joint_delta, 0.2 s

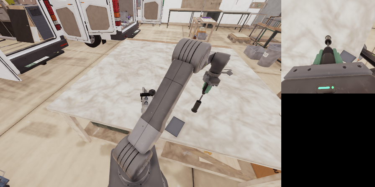R joints 50 51 50 -1 79 -130, 422 -546 237, -1 -1 -100, -98 17 0, 32. Torso joints 449. Base. Camera -86 -14 735, 73 -9 -68, -13 -99 0

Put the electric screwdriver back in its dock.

R499512525500463502468 B500500500
